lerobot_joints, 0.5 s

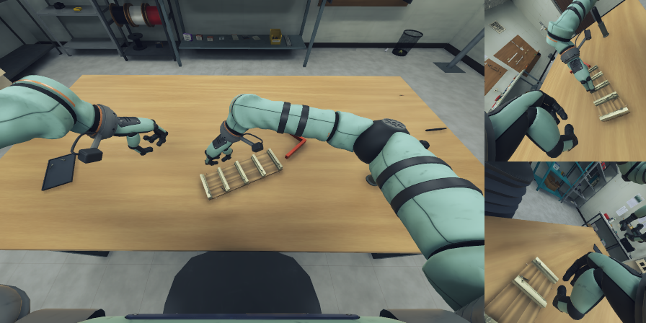R joints 79 28 -68 89 113 -72 -22, 443 72 129, 10 -2 -100, -34 94 -5, 4, tips 14 27 90, 15 51 92, 5 36 62. L joints 53 91 -38 133 103 -62 35, 414 224 237, -1 -1 -100, -74 67 0, 4, tips 14 -27 91, 15 -51 92, 5 -36 62. Torso joints 228. Base. Head 0 48. Camera 145 1 579, 55 0 -83, 0 -100 0
{"right_j1.pos": 79.2, "right_j2.pos": 28.2, "right_j3.pos": -68.1, "right_j4.pos": 88.7, "right_j5.pos": 113.0, "right_j6.pos": -71.5, "right_j7.pos": -22.2, "right_grip.pos": 5, "right_thumb_x.pos": 14.4, "right_thumb_y.pos": 27.4, "right_thumb_z.pos": 90.2, "right_index_x.pos": 15.2, "right_index_y.pos": 51.4, "right_index_z.pos": 91.9, "right_middle_x.pos": 5.4, "right_middle_y.pos": 36.4, "right_middle_z.pos": 62.5, "left_j1.pos": 52.8, "left_j2.pos": 91.4, "left_j3.pos": -38.4, "left_j4.pos": 133.0, "left_j5.pos": 102.9, "left_j6.pos": -62.2, "left_j7.pos": 35.4, "left_grip.pos": 5, "left_thumb_x.pos": 14.4, "left_thumb_y.pos": -27.1, "left_thumb_z.pos": 90.9, "left_index_x.pos": 15.0, "left_index_y.pos": -51.3, "left_index_z.pos": 91.8, "left_middle_x.pos": 5.2, "left_middle_y.pos": -36.4, "left_middle_z.pos": 62.2, "t1.pos": 227.9, "forward.pos": 0.0, "left.pos": 0.0, "turn_left.pos": 0.0, "pan.pos": 0.0, "tilt.pos": 48.0}

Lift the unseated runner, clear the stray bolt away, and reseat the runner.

{"right_j1.pos": 77.4, "right_j2.pos": 24.7, "right_j3.pos": -65.1, "right_j4.pos": 72.6, "right_j5.pos": 126.3, "right_j6.pos": -80.5, "right_j7.pos": -37.5, "right_grip.pos": 5, "right_thumb_x.pos": 14.5, "right_thumb_y.pos": 27.2, "right_thumb_z.pos": 90.2, "right_index_x.pos": 15.2, "right_index_y.pos": 51.4, "right_index_z.pos": 91.9, "right_middle_x.pos": 5.4, "right_middle_y.pos": 36.4, "right_middle_z.pos": 62.6, "left_j1.pos": 52.4, "left_j2.pos": 96.6, "left_j3.pos": -37.0, "left_j4.pos": 132.2, "left_j5.pos": 104.0, "left_j6.pos": -61.1, "left_j7.pos": 38.2, "left_grip.pos": 5, "left_thumb_x.pos": 14.5, "left_thumb_y.pos": -27.1, "left_thumb_z.pos": 90.9, "left_index_x.pos": 14.5, "left_index_y.pos": -51.6, "left_index_z.pos": 91.7, "left_middle_x.pos": 5.2, "left_middle_y.pos": -36.5, "left_middle_z.pos": 62.9, "t1.pos": 228.0, "forward.pos": 0.0, "left.pos": -0.1, "turn_left.pos": 0.0, "pan.pos": 0.0, "tilt.pos": 48.0}
